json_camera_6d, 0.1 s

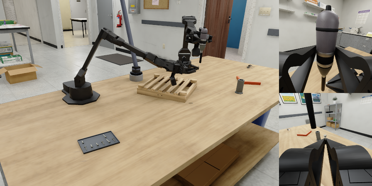R 322 -138 1210, 99 10 12, 7 39 -92, 2. L 347 -286 1171, 0 37 -93, -100 -2 -1, 35. Camera 512, 0 -93 -37
{"right": {"position": [0.322, -0.138, 1.210], "rotation": [0.141, -0.917, -0.373, 0.075, 0.386, -0.920], "gripper": 0.002}, "left": {"position": [0.347, -0.286, 1.171], "rotation": [0.018, -0.929, -0.368, -1.000, -0.015, -0.010], "gripper": 0.035}}

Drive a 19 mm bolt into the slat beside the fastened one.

{"right": {"position": [0.322, -0.138, 1.210], "rotation": [0.140, -0.917, -0.373, 0.077, 0.385, -0.920], "gripper": 0.000}, "left": {"position": [0.339, -0.285, 1.157], "rotation": [-0.004, -0.929, -0.369, -1.000, 0.003, 0.005], "gripper": 0.025}}
